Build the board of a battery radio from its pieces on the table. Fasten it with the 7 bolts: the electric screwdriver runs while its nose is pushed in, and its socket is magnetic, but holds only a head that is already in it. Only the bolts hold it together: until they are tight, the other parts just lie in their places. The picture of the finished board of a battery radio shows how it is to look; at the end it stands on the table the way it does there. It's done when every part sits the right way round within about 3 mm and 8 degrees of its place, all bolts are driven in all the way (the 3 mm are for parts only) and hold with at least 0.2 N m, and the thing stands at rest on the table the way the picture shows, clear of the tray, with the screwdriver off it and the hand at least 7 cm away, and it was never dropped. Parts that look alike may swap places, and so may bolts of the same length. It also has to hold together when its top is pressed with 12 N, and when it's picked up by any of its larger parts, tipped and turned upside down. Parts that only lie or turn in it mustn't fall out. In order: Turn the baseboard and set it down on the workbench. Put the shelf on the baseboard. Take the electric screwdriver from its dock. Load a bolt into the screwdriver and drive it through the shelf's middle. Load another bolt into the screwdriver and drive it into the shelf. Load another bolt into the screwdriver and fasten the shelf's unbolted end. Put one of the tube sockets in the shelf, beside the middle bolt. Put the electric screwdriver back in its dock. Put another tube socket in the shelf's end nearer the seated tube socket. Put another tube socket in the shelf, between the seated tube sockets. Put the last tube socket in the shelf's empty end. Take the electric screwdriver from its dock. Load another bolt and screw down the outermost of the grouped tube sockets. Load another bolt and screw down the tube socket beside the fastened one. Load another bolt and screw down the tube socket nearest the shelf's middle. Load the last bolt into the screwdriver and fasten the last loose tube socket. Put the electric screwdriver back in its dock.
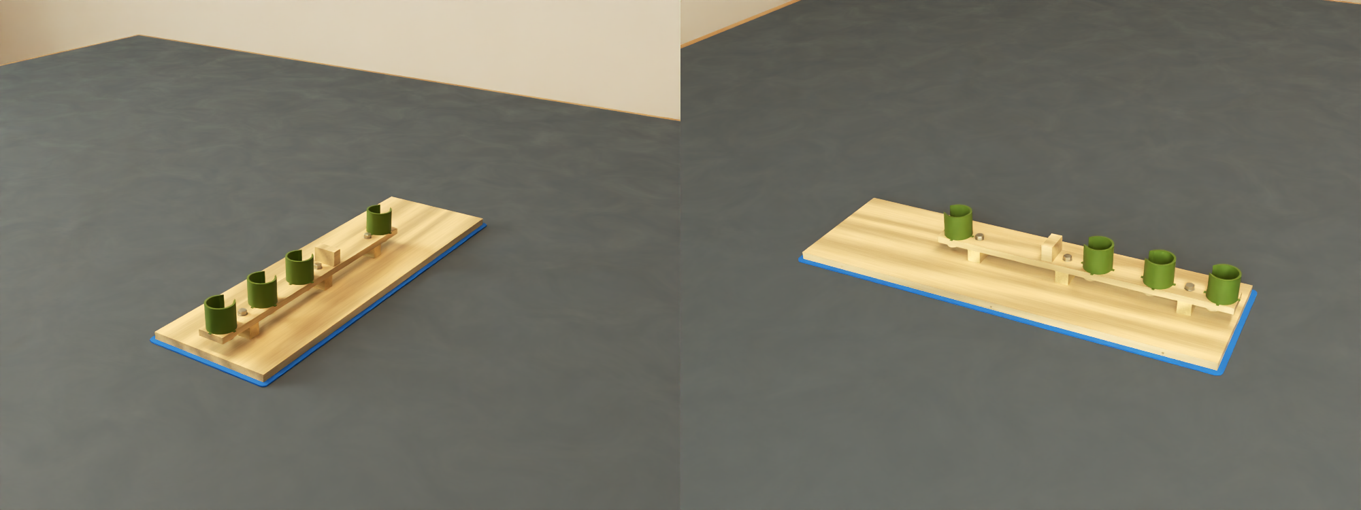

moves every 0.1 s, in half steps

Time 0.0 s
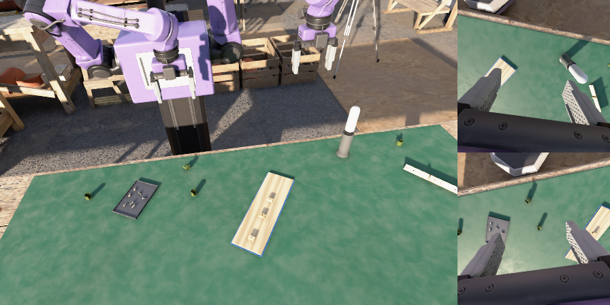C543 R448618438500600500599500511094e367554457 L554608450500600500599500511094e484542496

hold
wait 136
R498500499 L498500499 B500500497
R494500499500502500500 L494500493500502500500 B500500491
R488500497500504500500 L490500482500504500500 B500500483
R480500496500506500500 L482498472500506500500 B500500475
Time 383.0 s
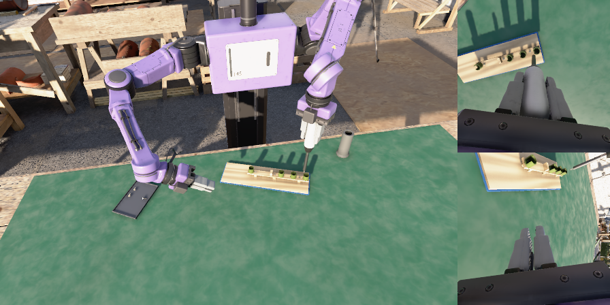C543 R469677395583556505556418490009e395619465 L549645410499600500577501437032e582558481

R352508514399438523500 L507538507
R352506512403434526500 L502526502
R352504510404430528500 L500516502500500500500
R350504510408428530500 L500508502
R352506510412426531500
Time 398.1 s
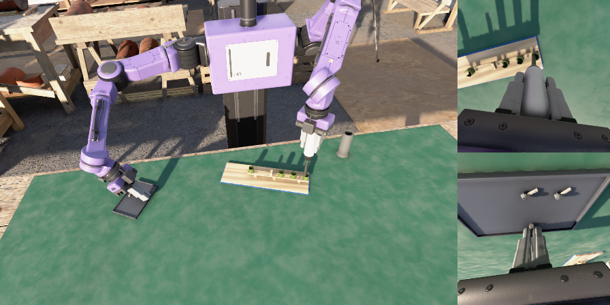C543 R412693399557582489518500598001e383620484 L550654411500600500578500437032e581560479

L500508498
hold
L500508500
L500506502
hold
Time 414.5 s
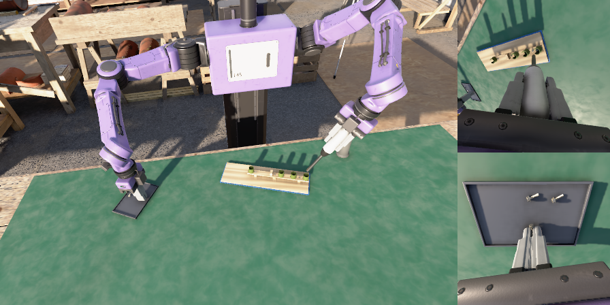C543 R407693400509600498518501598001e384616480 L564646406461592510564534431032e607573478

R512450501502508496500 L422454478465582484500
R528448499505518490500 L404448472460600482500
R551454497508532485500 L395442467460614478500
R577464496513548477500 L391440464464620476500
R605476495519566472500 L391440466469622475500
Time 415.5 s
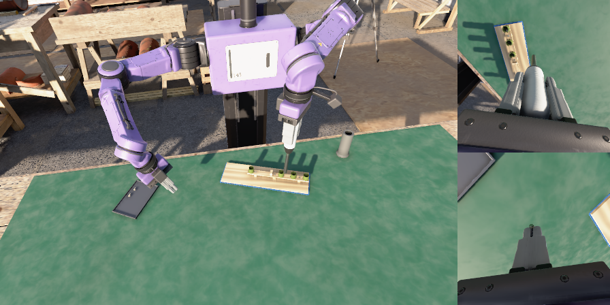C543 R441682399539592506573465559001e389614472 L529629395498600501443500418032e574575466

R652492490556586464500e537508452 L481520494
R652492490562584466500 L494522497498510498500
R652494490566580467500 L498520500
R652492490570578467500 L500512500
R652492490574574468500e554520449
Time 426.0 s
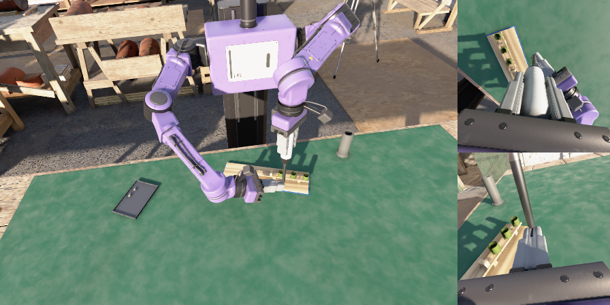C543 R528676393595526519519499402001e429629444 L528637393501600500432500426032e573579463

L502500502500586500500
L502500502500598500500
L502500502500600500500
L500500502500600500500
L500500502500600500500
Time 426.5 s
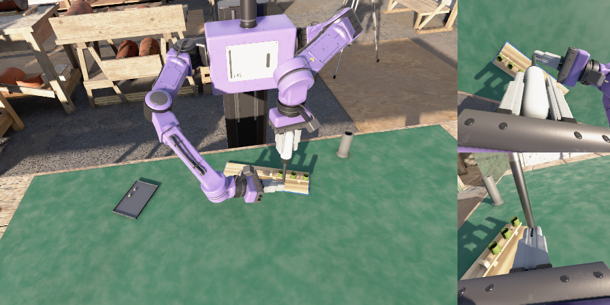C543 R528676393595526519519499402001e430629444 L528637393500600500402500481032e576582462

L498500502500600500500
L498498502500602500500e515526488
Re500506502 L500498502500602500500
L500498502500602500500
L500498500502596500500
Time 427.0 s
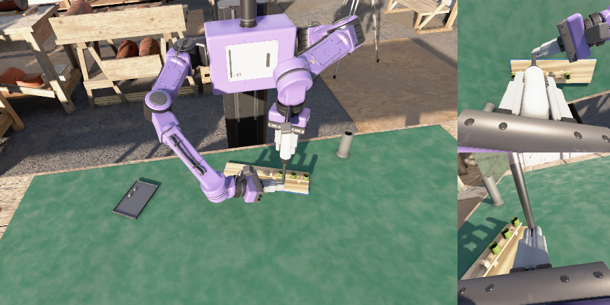C543 R528676393595526519519499402001e429629444 L529637393501600499413501549032e579587459

L500500500500570500500
hold
hold
hold
L502496502
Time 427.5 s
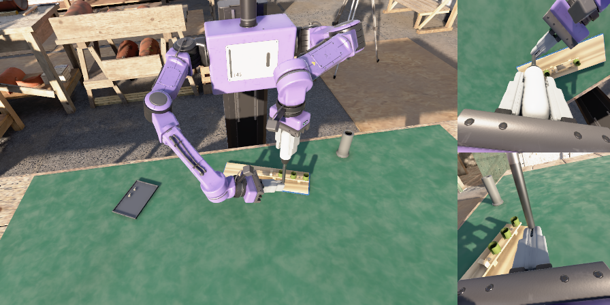C543 R528676393595526518519499402001e429630445 L529637393500600500431501573032e580589459

hold
L500494500
hold
L500496500
hold
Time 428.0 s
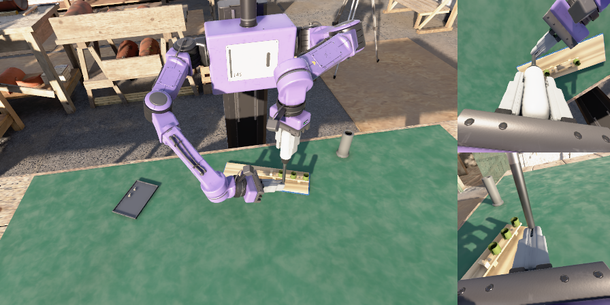C543 R528676393595526519519499402001e429630445 L529637393500600500431501573032e580588459

hold
hold
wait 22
R500500502500500500514
R500500502500500500508
R500500500
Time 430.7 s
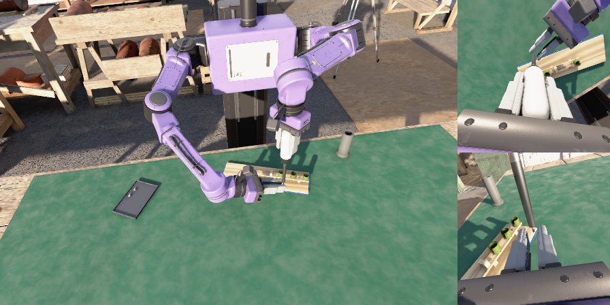C543 R528676393595526519519500402013e429630445 L529637393500600499431501573032e580588459

hold
hold
L500494502
R498498500 L500490502
R494496499 L500484502
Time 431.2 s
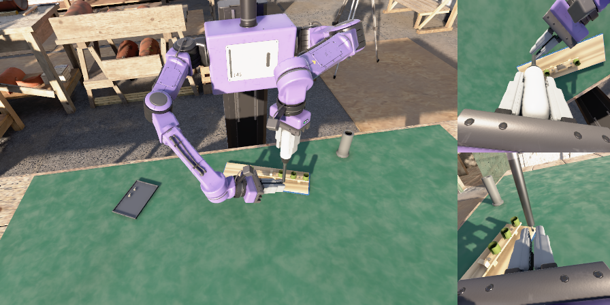C543 R528676393595526519519500402009e429630445 L529636393500600499431501573032e580588459

R486494499498500502500 L500478502
R466492498494498501500 L502472504500496500500
R446490498486494502500 L505472511500488500500
R424490500470488503500 L513480526502470500500
R409490504451480505500 L524492541500450500500
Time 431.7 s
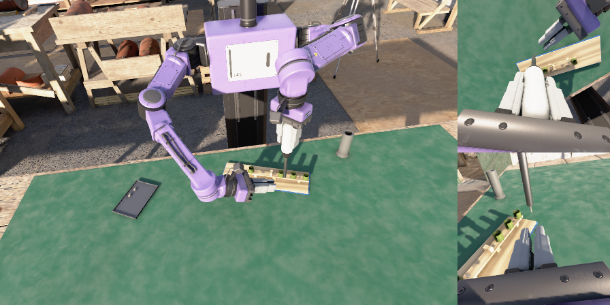C543 R519675392594529519523490403009e425628446 L530632395500600499425501566032e581585460

R398496511427468506500 L534510562500424500500e569466532
R391502519409456508500 L544526575500404500500
R385506524394444509500e432480533 L548542582502396500500
R381508525388434510500 L544550577502400500500
R376508527387426508500 L536556562502420500500
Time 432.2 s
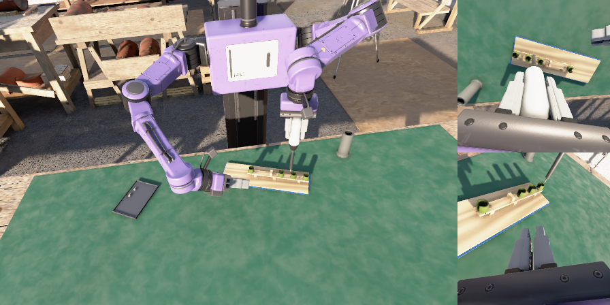C543 R497676396585548523551439440009e411623451 L538639409500600499400500510032e595579468

R377508525388420508500 L525554545502440500500
R374510527393412507500 L515550528502466500500
R375508525397408505500e452490539 L507542513502482500500
R373508525403402504500 L504532504e505512494
R373510525409398504500 L500522502
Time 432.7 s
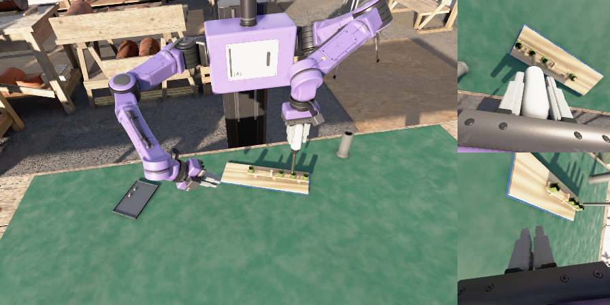C543 R472677401568569526563428529009e400620459 L540648414500600500401500489032e599577470

R371510524413392505500 L500512502
R373506525419388503500
R372506527425384504500
R372506527431380503500
R370506526437376503500 L500498500
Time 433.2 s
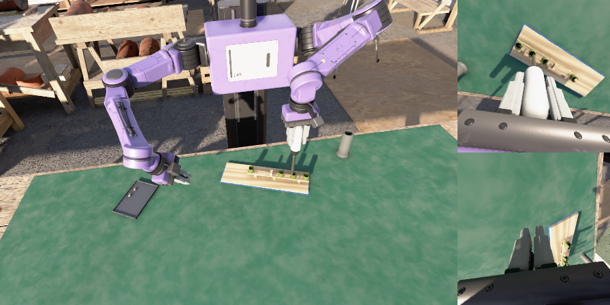C543 R447679406545585527513464592009e393619467 L540649414500600500401500489032e600579470

R375506525445378502500
R391504521457392503500
R412502517470410503500
R426500512477424504500e488504519
R434500511482430502500
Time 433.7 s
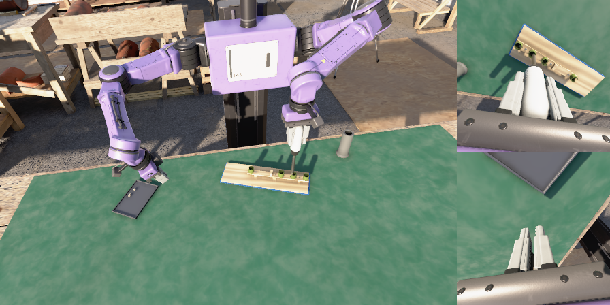C543 R427680409525593527450489586009e388618473 L540650414500600500401500489032e600579470

R436500513484432502500
R436500513486434502500
R436500513488434503500
R436502511488434503500
R440502512492436503500
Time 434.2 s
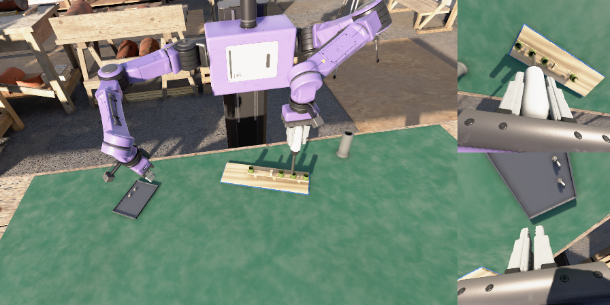C543 R415680412512596526417495556009e386619477 L540649414500600500401500489032e600579470

R443502510494440503500
R445502510496442504500
R445504510496442502500
R442510512496440502500
R442516512498440502500
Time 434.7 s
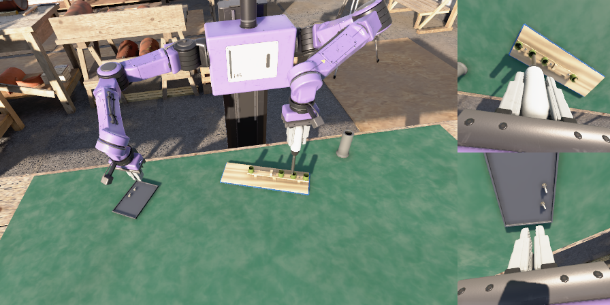C543 R404681414500597525402495518009e384618481 L540649414500600500401500489032e600579470

R453524509500450504500
R465528506500462502500
R479528504500478502500
R490526503
R498520502
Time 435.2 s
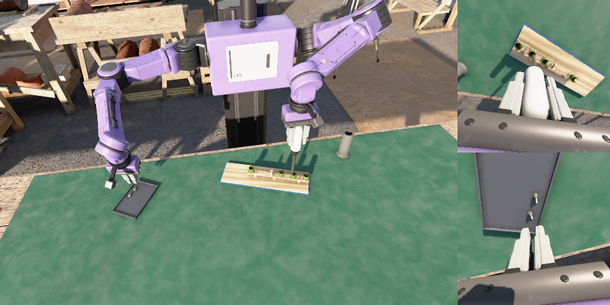C543 R398686415493597524400494497009e383619482 L540649414500600500401500489032e600579470

R500514500
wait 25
R500500502
hold
hold
hold
hold
hold
hold
hold
hold
hold
hold
hold
hold
R500502500 L500500500
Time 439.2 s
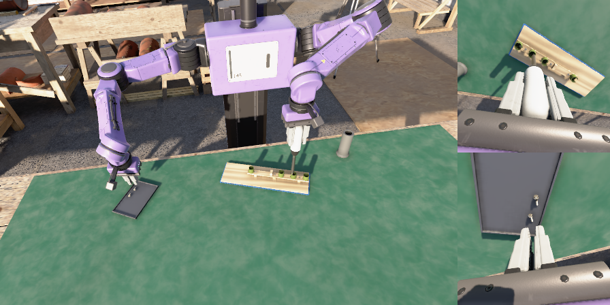C543 R398688415493597524400494497009e383620482 L540649414500600500401500489032e600579470

R500506500 L500504500
R500512500 L500508500
R502518500 L500510500
R502522500 L500510500
R500522502 L500510500
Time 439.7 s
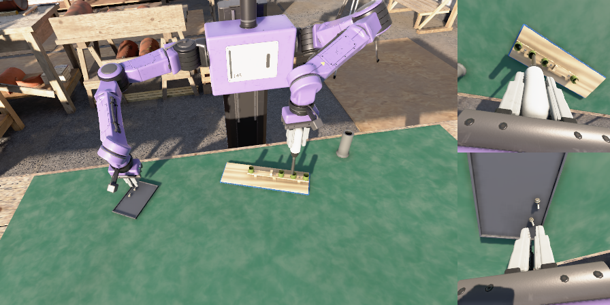C543 R398691415493597524400494497009e384620482 L540651414500600500401500489032e600580469

R500520502 L500508500
R500516502
R500512500e502510500
R500508500
R500506500
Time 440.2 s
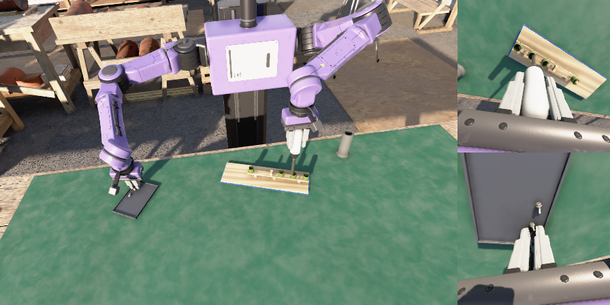C543 R398694415493597524400494497009e384622482 L540652414500600501401500489032e600580469

hold
hold
hold
R500500500500500500503
R500500500500500500503
R500502500500500500496
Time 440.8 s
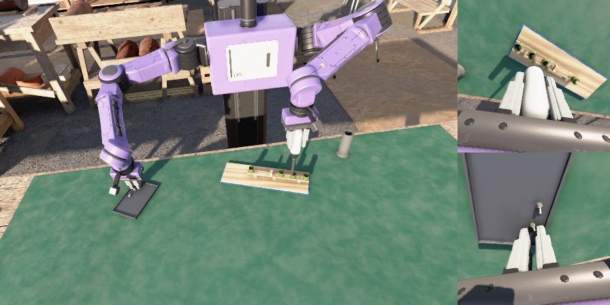C543 R398694415493597524400494497012e384622482 L540652414500600500401500489032e600580469

hold
hold
hold
R500500502500500500495
hold
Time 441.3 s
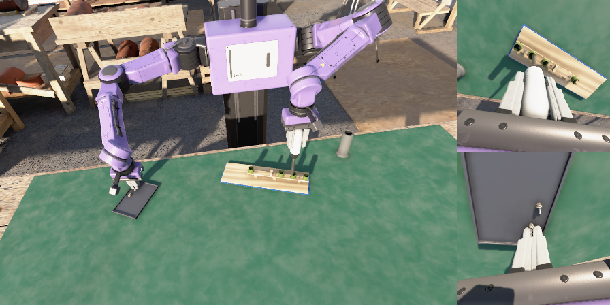C543 R398694415493597524400494497002e384622482 L540652414500600500401500489032e600580469

hold
hold
hold
hold
R500500500
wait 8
L500500500
L500502502
L500504502
L500506502
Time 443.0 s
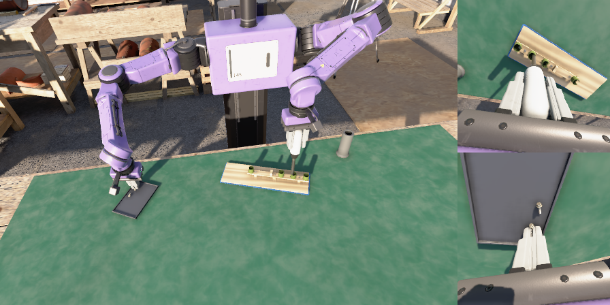C543 R398694415493597524400494497001e384622482 L540653414500600500401500489032e600580469

L500506500
L500506500
hold
L500504500
hold
L502504500
hold
L500504502
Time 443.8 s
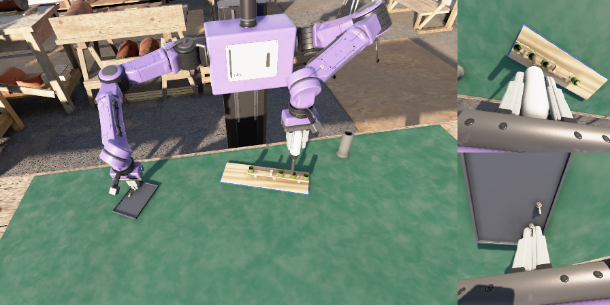C543 R398694415493597524400494497001e384622482 L540654414500600500401500489032e600580469

hold
L498506500
L500506498
L502506498
L502506500
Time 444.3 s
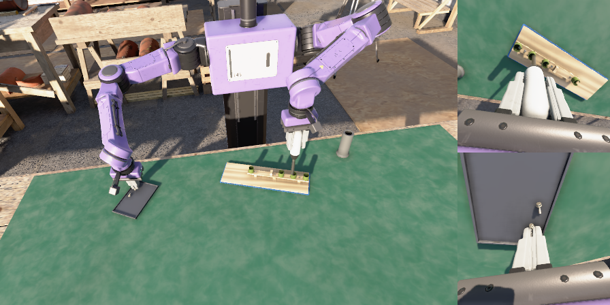C543 R398694415493597524400494497001e384622482 L540654414501600500401501489032e599580468

hold
hold
L500506500
hold
L500506498
